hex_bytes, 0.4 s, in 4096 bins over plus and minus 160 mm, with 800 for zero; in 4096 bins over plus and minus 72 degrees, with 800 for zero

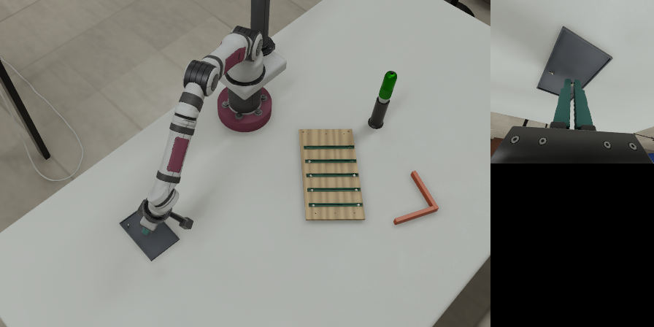R -257 1305 653, -30 94 14, -40 0 -91, 5. Camera 1345, 0 83 55, 100 0 0

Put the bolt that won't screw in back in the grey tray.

7E58338D38067FA80AF1E
